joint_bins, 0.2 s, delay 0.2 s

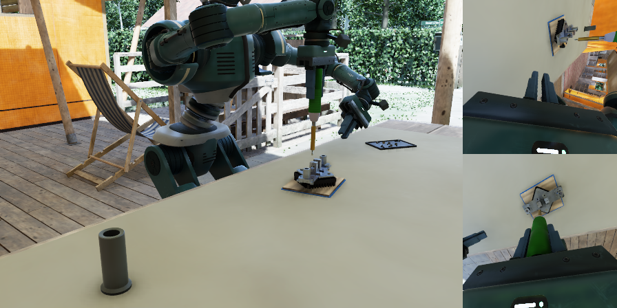R joints 102 23 -85 97 -78 98 76, 429 -49 240, 0 -1 -100, 0 -100 1, 31. L joints 47 74 -65 109 -51 54 -10, 387 208 86, 3 -81 -58, -33 -56 76, 10. Torso joints 325. Base. Camera 1005 -1003 379, -65 71 -26, 74 67 -1

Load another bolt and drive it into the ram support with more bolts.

126 129 127 129 127 127 128 0 142 128 124 119 110 146 197 23 128 128 128 128
